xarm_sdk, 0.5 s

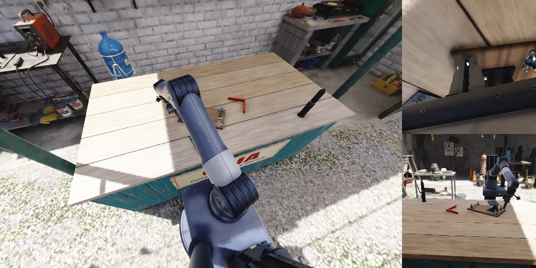R 642 82 802, -9 -27 -96, 95 -33 0, 5. Base. Camera 10 132 1469, 54 -18 -82, -31 -95 0
arm.set_servo_cartesian([641.7, 82.4, 801.6, -180.0, 16.7, 70.9])
arm.set_gripper_position(40)
base.move(0.0, 0.0, 0.0)

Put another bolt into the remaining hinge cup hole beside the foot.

arm.set_servo_cartesian([641.5, 83.0, 796.7, -180.0, 16.7, 70.9])
arm.set_gripper_position(0)
